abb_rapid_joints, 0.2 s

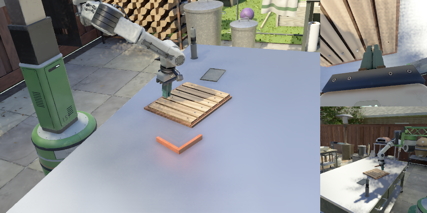R joints 47 101 -128 109 -81 55 71, 677 -6 830, -17 2 -99, -31 -95 3, 6. Torso joints 404. Base. Camera 1343 -1214 1559, -44 75 -50, 89 45 -10
MoveAbsJ [46.6,101.0,-128.5,109.4,-80.7,54.8,71.2], vmax, fine, tool0;
g_MoveTo 6.2;
Set_torso [404.0];
Set_base [0.0,0.0,0.0];

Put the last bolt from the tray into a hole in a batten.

MoveAbsJ [53.4,98.4,-128.8,106.0,-73.4,57.4,61.4], vmax, fine, tool0;
g_MoveTo 6.0;
Set_base [0.0,-0.2,0.0];
